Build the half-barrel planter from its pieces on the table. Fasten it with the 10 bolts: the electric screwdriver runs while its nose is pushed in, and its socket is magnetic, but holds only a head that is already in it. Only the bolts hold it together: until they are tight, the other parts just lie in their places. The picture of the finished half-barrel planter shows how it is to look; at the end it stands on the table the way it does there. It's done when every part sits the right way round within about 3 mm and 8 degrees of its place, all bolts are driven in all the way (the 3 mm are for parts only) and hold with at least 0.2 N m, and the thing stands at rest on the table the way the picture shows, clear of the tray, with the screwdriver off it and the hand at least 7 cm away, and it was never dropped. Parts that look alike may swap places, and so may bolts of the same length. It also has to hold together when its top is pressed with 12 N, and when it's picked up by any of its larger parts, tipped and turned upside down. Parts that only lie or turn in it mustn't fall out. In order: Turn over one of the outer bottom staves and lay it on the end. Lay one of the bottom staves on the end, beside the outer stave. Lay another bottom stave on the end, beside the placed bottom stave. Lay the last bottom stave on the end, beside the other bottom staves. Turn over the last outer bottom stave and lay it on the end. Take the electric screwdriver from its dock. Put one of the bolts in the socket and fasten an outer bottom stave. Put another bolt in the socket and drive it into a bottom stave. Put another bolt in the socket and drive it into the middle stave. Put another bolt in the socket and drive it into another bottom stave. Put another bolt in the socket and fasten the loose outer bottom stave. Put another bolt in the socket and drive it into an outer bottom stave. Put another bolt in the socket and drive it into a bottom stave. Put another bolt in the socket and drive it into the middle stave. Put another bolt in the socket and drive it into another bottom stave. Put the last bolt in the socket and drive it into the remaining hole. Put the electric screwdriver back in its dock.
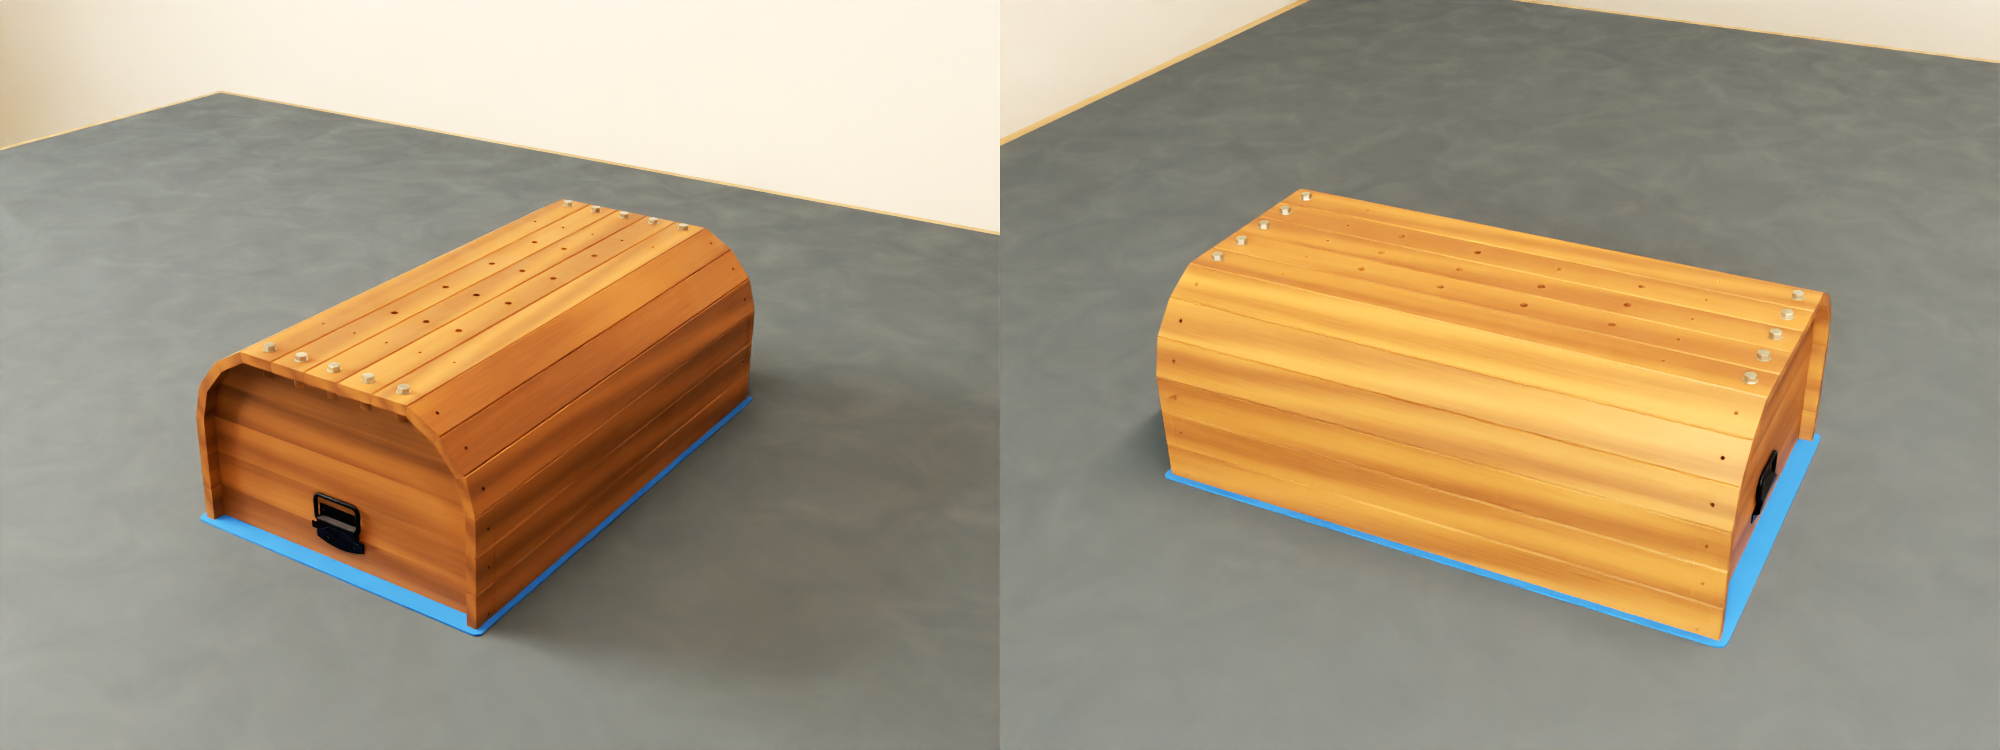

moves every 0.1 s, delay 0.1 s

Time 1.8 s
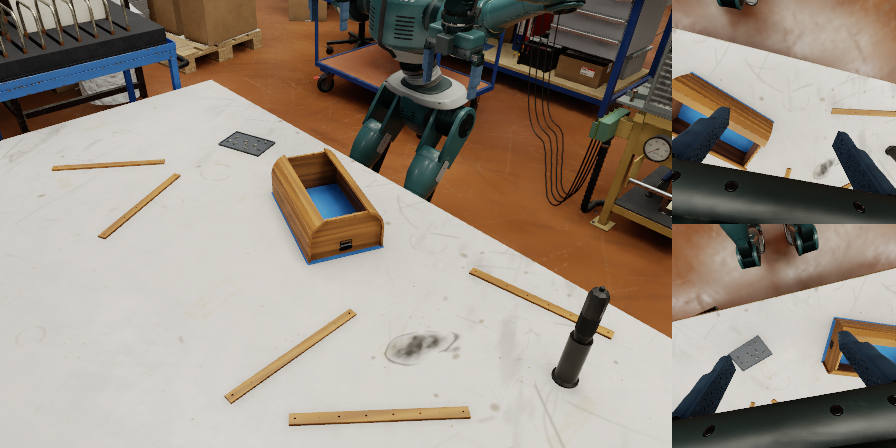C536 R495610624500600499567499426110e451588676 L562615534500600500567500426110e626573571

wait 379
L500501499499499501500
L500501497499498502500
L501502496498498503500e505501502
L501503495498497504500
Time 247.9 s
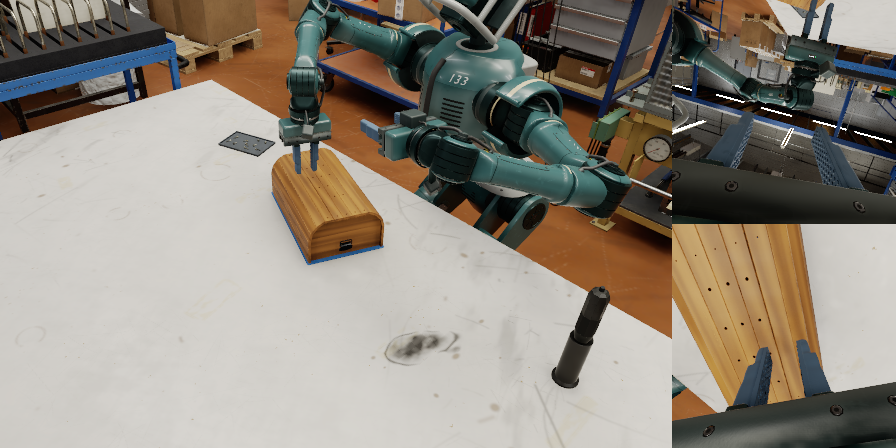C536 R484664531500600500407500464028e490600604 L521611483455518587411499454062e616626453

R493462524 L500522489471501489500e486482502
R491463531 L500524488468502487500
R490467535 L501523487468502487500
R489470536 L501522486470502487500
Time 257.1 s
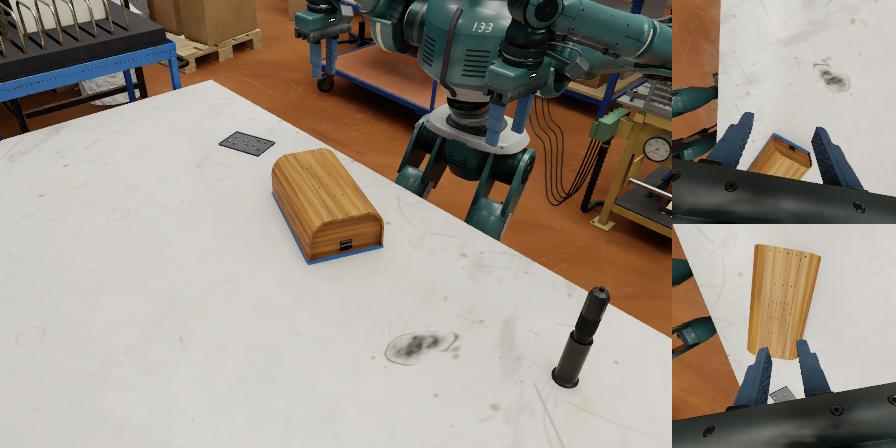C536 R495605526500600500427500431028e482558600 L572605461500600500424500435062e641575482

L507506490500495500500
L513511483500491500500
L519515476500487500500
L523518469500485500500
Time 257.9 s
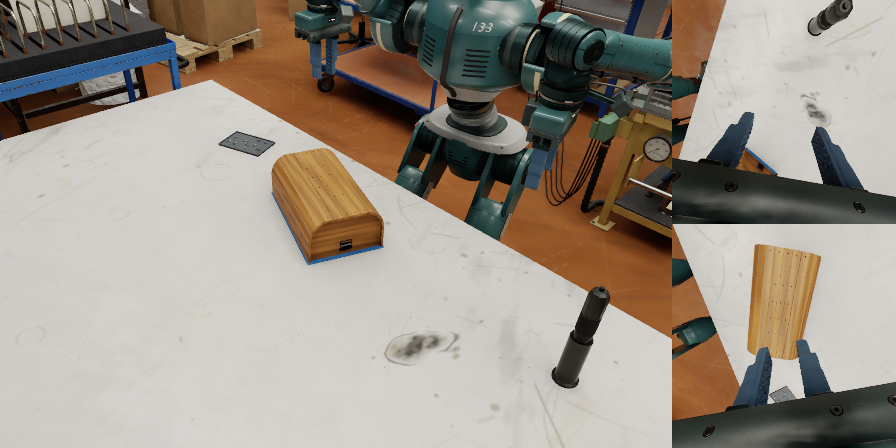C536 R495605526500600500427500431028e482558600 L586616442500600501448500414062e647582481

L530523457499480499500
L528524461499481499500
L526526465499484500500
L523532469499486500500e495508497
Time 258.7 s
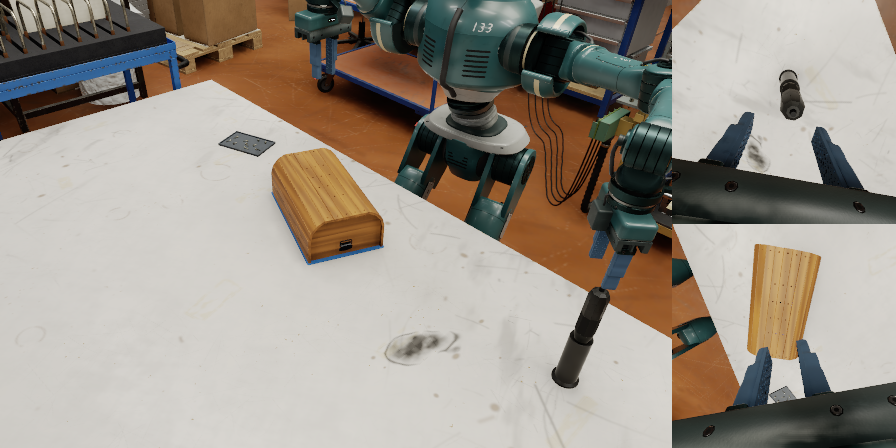C536 R495605526500600500427500431028e482558600 L607641413500600501490501400062e645591478

L502541498499499500500
L500535499
L499528499
L499520499
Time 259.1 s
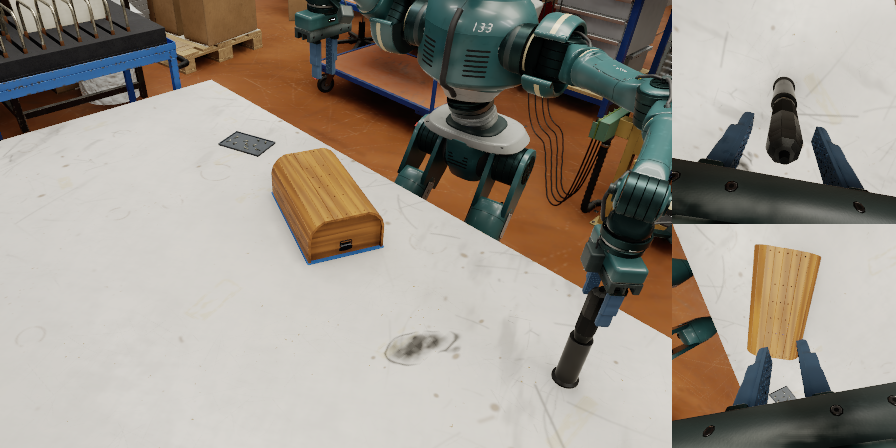C536 R495605526500600500427500431028e482558600 L608659411500600500492500400062e645598477

L499512500
L500507500
L500503500
hold
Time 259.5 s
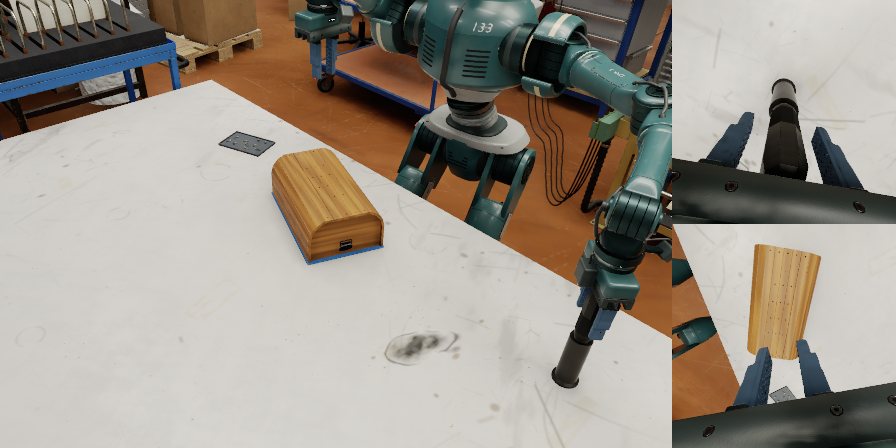C536 R495605526500600500427500431028e482558600 L608665411500600500492500400062e644601477

hold
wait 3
L500501500
L500502500
L500503500
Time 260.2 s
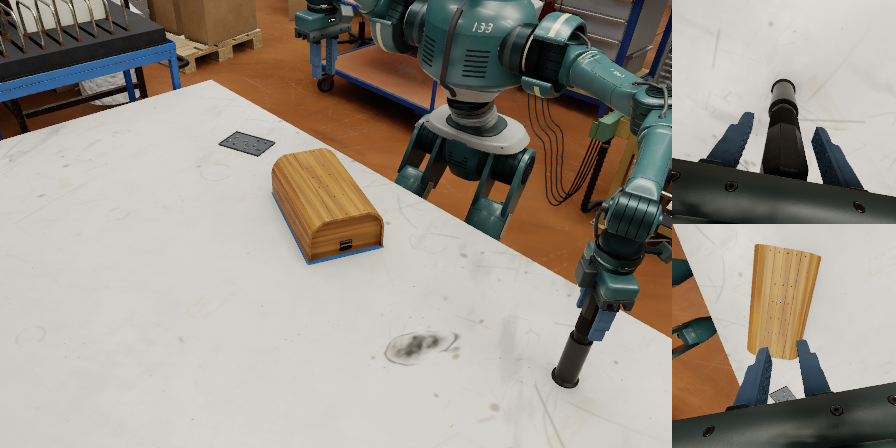C536 R495605526500600500427500431028e482558600 L608665411500600500492500400062e644601477

hold
L500502501
L500502501
L501502500
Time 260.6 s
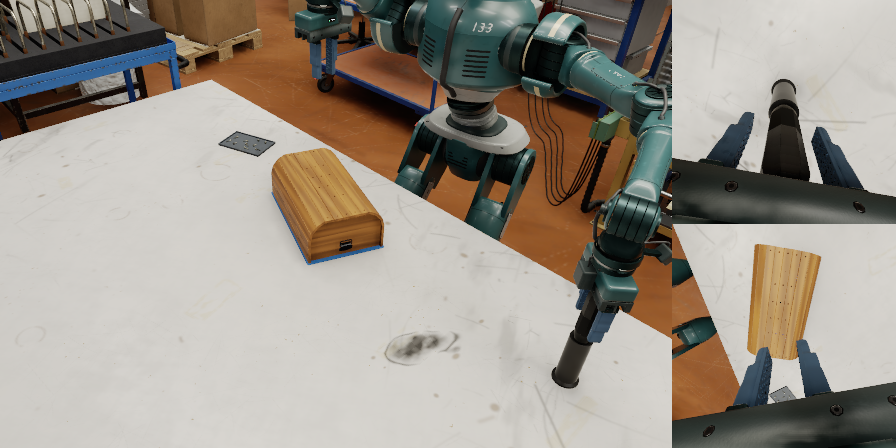C536 R495605526500600500427500431028e482558600 L608666411500600500492500400062e644601477

L500502500
R500500500 L500503500
L500500500
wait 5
L500500500500500500460
L500500500500500500460
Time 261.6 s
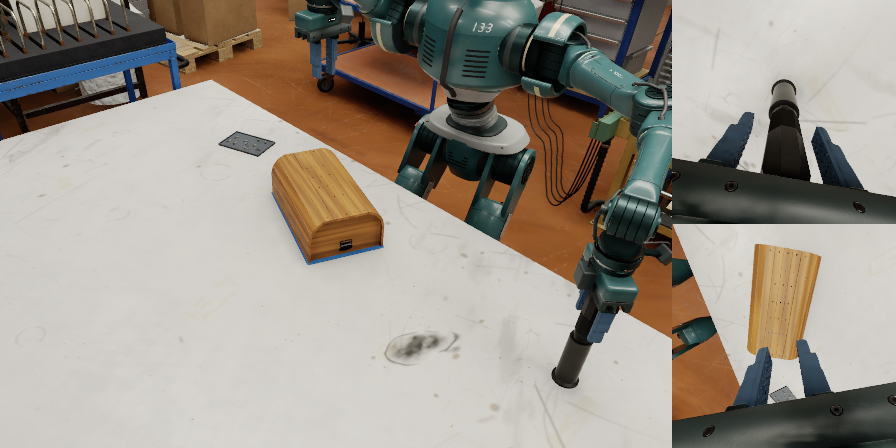C536 R495605526500600500427500431028e482558600 L608666411500600500492500400062e644601477

L500500500500500500460
L500500500500500500460
L500500500500500500460
L500500500500500500465
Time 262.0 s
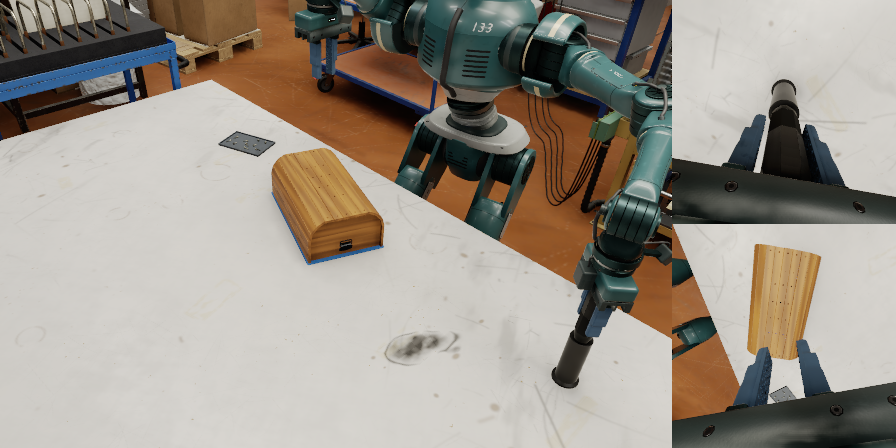C536 R495605526500600500427500431028e482558600 L608666411500600500492500400039e644601477

hold
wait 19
R500502501500501500500 L500499500
R500506503500504500497 L500497500
R498512507500508500509 L500493500
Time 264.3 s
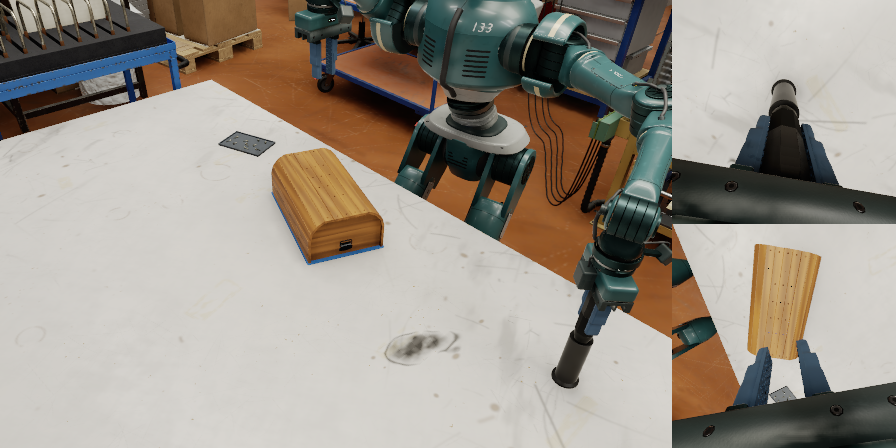C536 R495606526500600500427500432028e482558600 L608666411500600500492500400031e644601477

R497517512500512500497 L500487501
R496525517500516500500 L500480501
R495534521500521500500 L500471500
R495541524500524500497 L500464499
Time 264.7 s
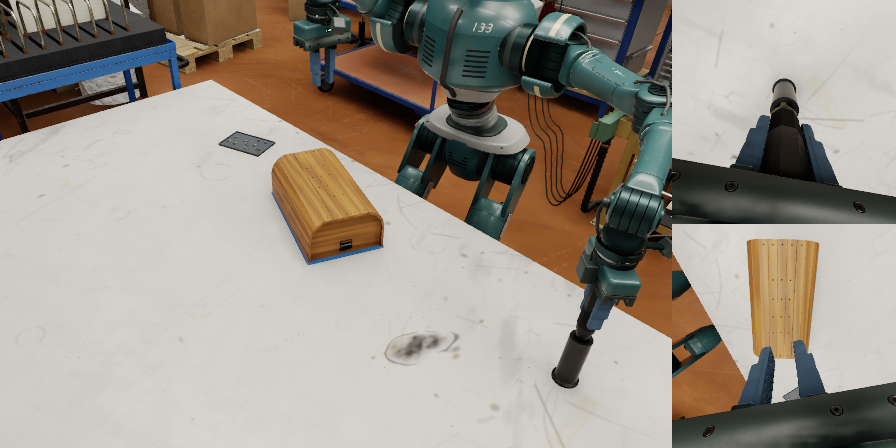C536 R494611530500600500419500442022e479560605 L608663412500600500492500400031e645599477

R495544526500526500500e489507521 L500459500
R495545527500528500497 L498458501
R495545527500529500500 L497458503
R495544527500528500497e487517519 L492461508500501500500
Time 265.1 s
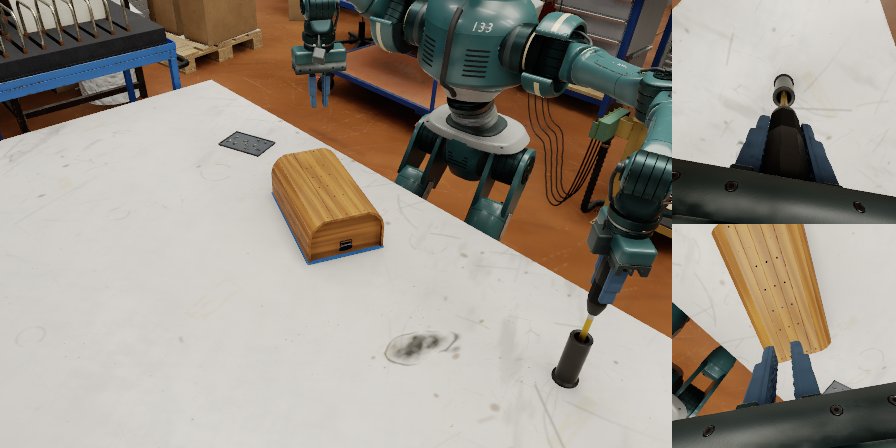C536 R492631541500600501402500479016e474563613 L608646412500600500492500400031e645594478

R495542526500526500500e485523518 L487464513500502500500
R496536522500523500497e486526517 L480469520500507500500
R497530518500519500500 L475476527500514500500
R498521512500513500497e493515509 L472483532500522500500
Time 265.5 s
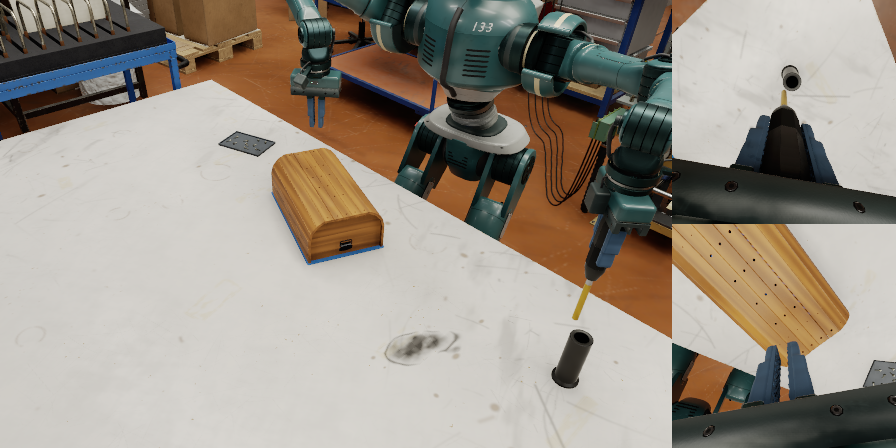C536 R490648551500600501401500517009e468572620 L603631417500600500488500401031e645588479

R499513508500509500500 L471487534501529500500
R499508504500505500506 L470491536501537500500
L470493538500545500500
L469493539500549500500e498495501
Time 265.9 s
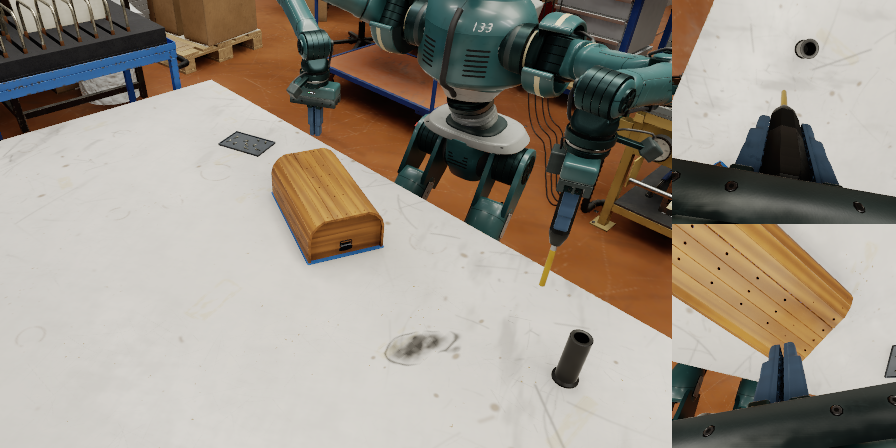C536 R489655555501600501405500531005e466576623 L591626431501600500449500414031e646586479

L469494538501550500500
L467496538501550500500
L466498537500550500500
L467498537500549500500
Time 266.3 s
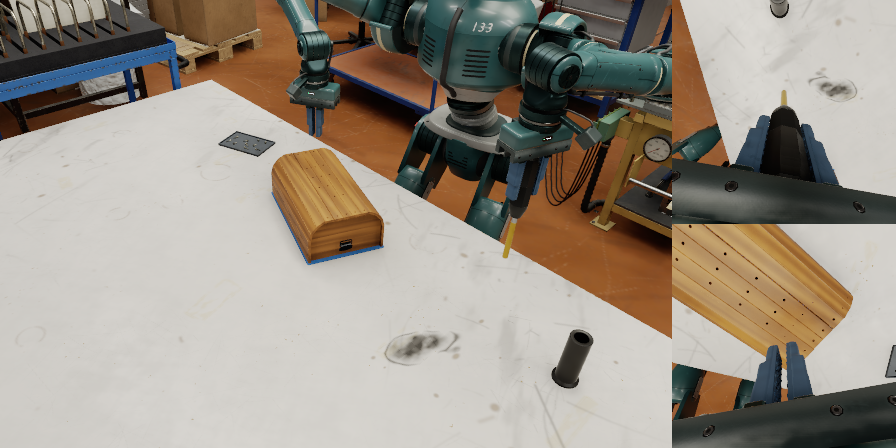C536 R489655555501600501405500531007e466576623 L578624447501600500405501469031e644584479

L469497536501546500500e482494498
Re499504502 L469497535501546500500
L468497536500548501500
L467499538500550501500
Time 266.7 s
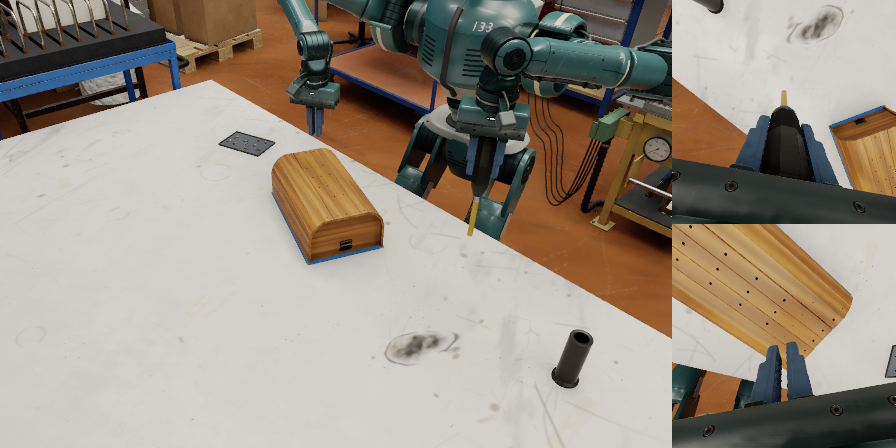C536 R489655555501600501405500531007e466577623 L566623460501600500404501528031e636583478

L468498539500550500500e473494500
L469500538500548500500
L468500537500546500500
L467501536501544500500
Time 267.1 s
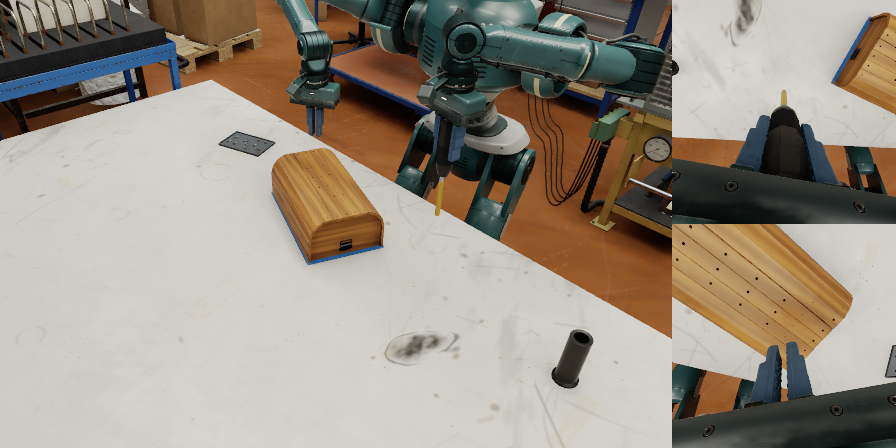C536 R489655555501600501405500531007e466577623 L551623478501600499454501589031e625582478

L466501536501542500500
L467503536500535500500
L468504536500526501500
L473506532500517501500
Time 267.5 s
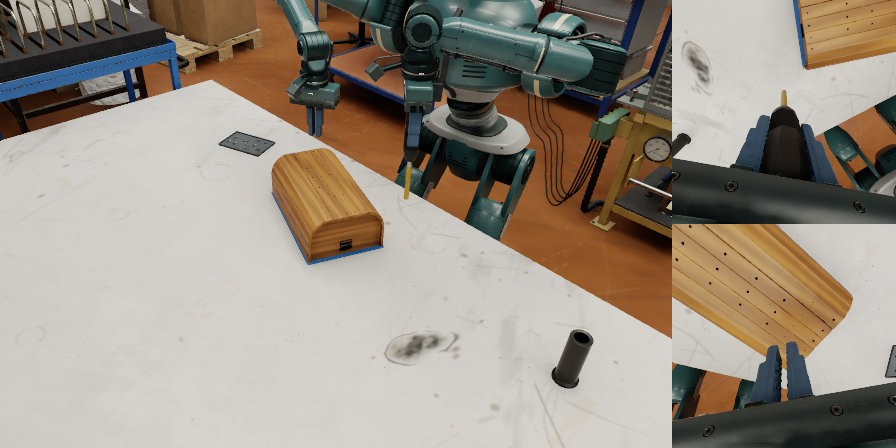C536 R489655555501600501405500531007e466577623 L537624493501600499512501599031e609582480

L479506526500509500500e476498509
L485505518
L490504512
L495503507
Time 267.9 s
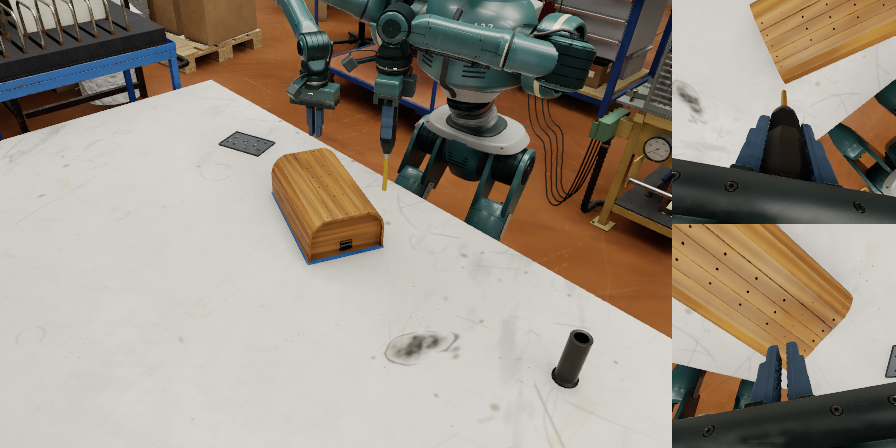C536 R489655555501600501405500531007e466577623 L528627504500600499528501596031e599582484

hold
hold
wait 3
B500499500
B499495499
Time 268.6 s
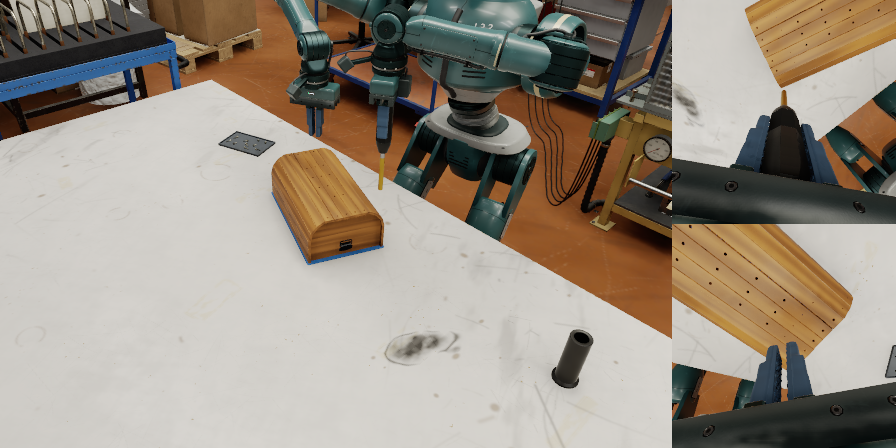C536 R489655555501600501405500531007e466577623 L526628506500600499528501596031e597582484

B499490497
B498486496
B497482495
B496478494
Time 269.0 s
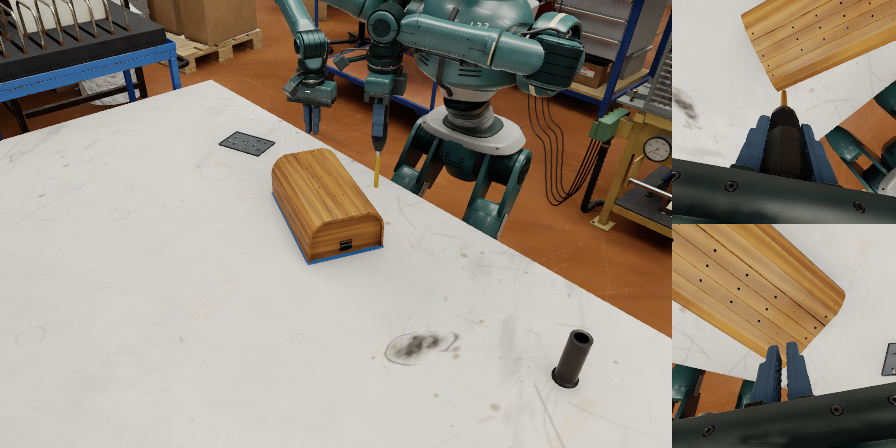C536 R487655558501600501405500532007e464577627 L524628509500600499528501596031e594582487

B496474493
B496471492
B496468492
B495465491
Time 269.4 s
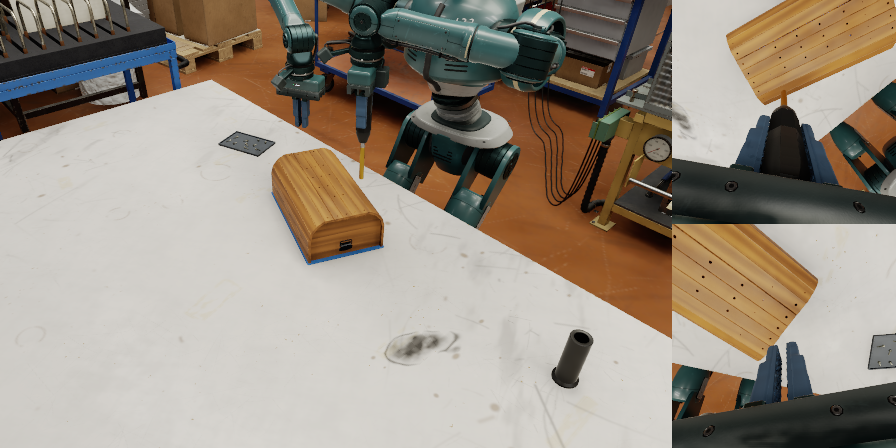C536 R479655568501600501406500534007e458577637 L515628519500600499530501595031e585582495

B494463490
B494462490
B494461490
B494461490
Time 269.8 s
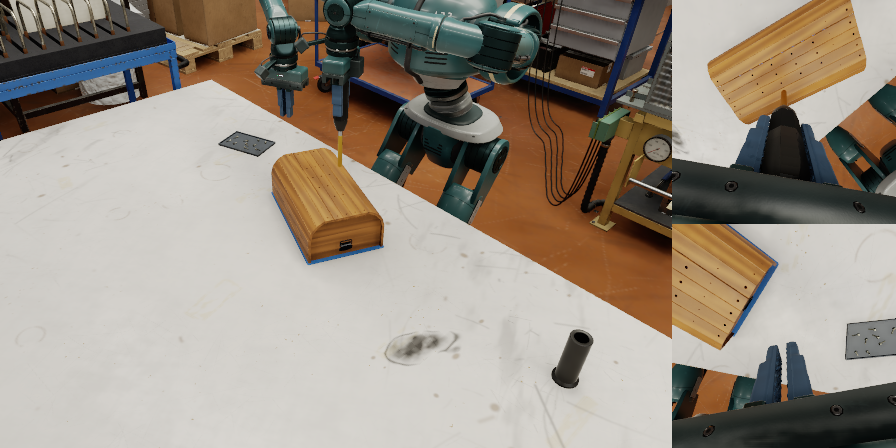C536 R469655581501600501407500536007e449577652 L504628531500600499533501595031e572582506

B494461489
B494462490
B495463490
B495465491
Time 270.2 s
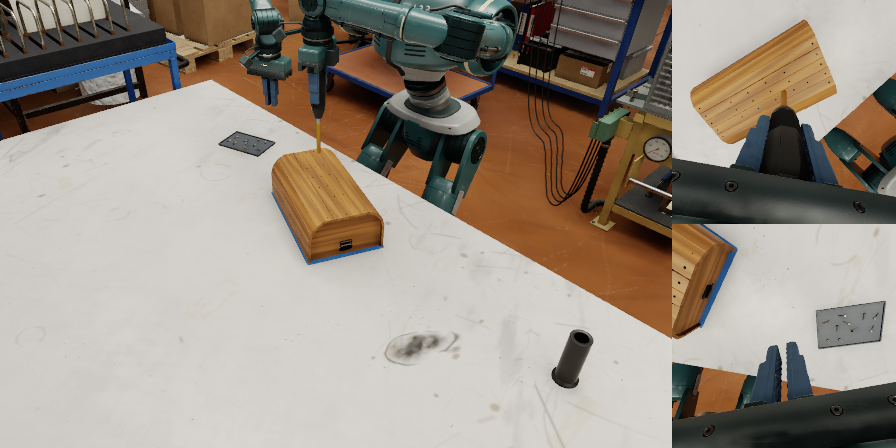C536 R458655598501600501408500539007e440577669 L491628546500600499536501593031e558582520

B495467491
B495470492
B496473493
B497477494
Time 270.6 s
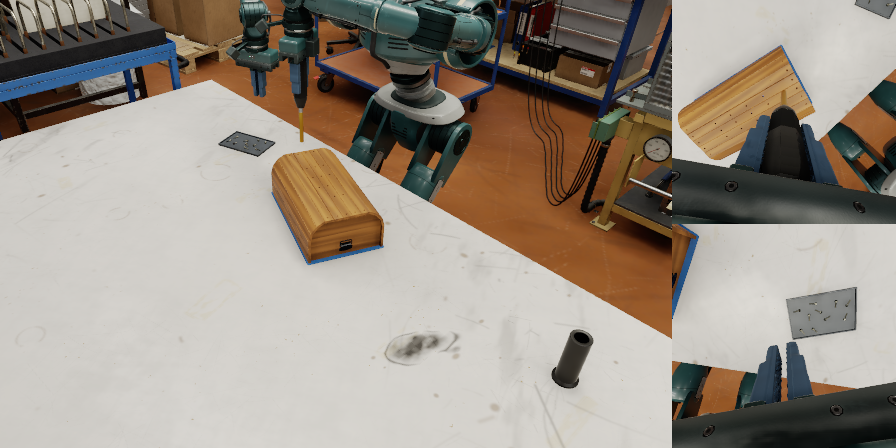C536 R448655612501600501409500541007e432577684 L480628560500600499538501593031e547582531

B497481495
B498485496
B498489497
B499494498
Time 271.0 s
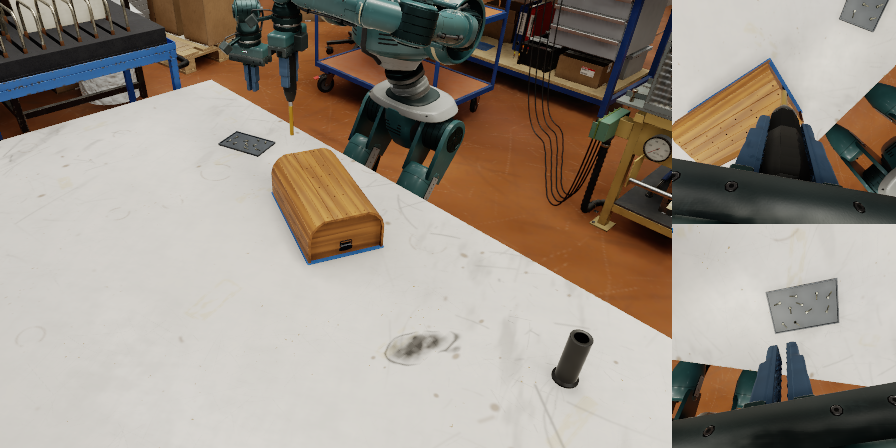C536 R442655622501600501410500543007e428577693 L473628569500600499540501592031e540582538

hold
hold
hold
hold
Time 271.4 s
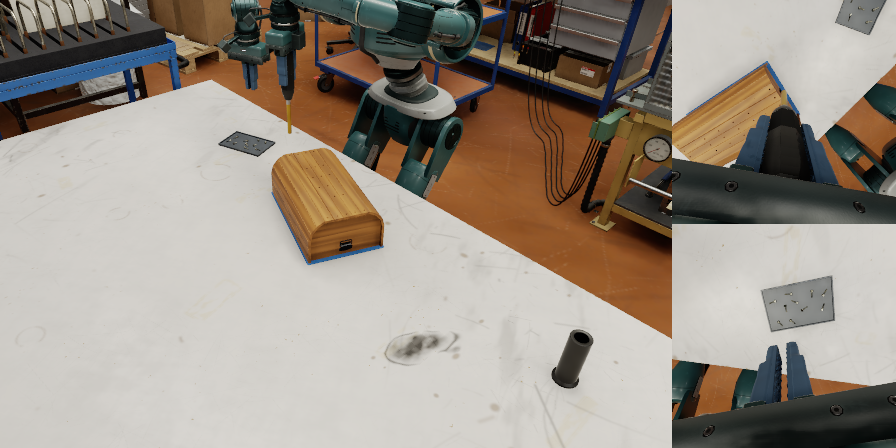C536 R441655624501600501410500543007e427577694 L472628571500600499540501592031e539582539

hold
hold
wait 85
R500502500
R500507500
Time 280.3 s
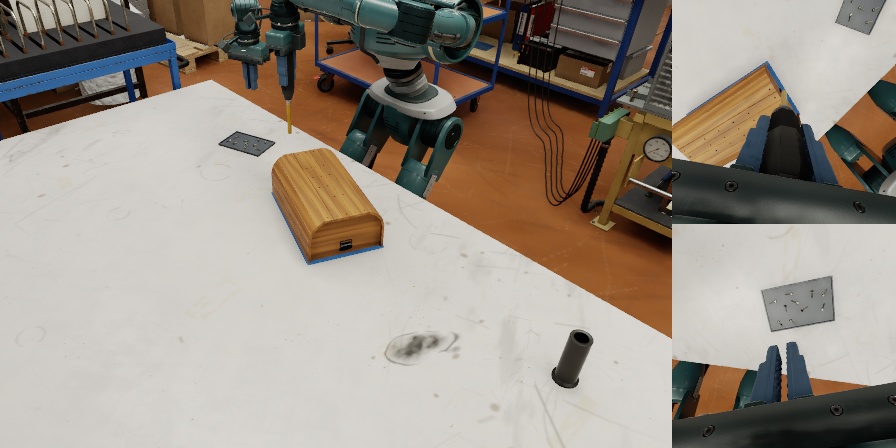C536 R441655624501600501410500543007e427577694 L472628571500600499540501592031e539582539

R500514501
R500522501e495514498
R500531502e493522497
R501542503
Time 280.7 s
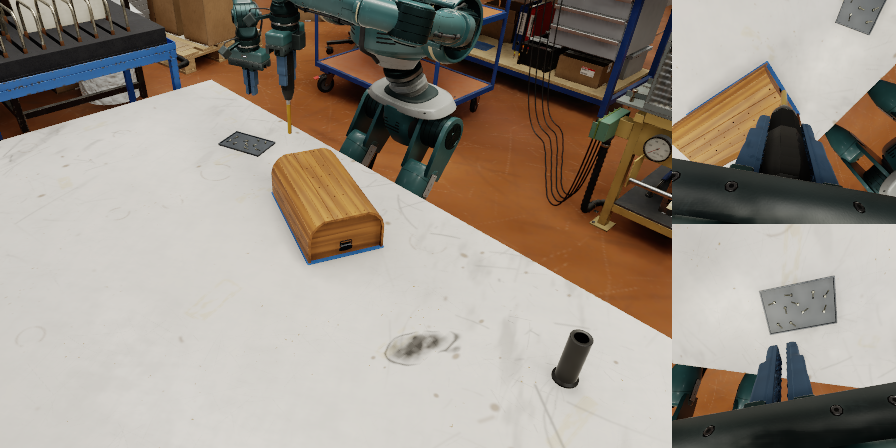C536 R441661624501600501410500543007e426580693 L472628571500600499540501592031e539582539

R501548502e493528492
R501550501e493532492
R500547501
R499544501
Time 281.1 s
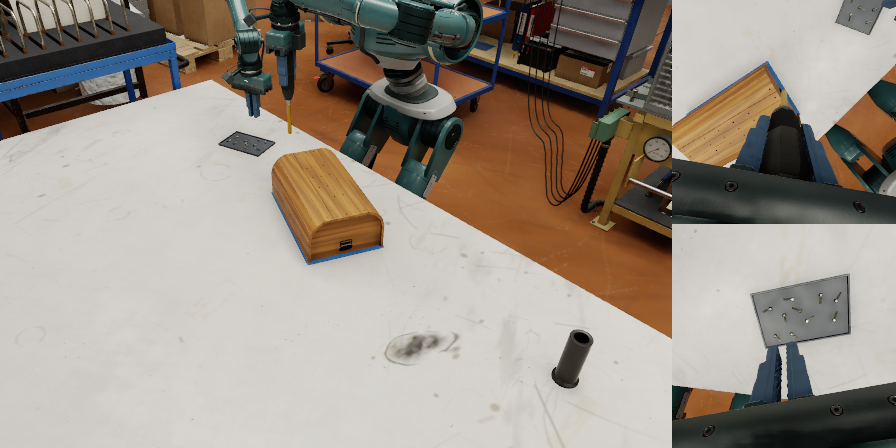C536 R441677625501600501410500543007e423592690 L472628571500600499540501592031e539582539

R499538501e498526495
R499528500
R500518500499501500500
R500510499
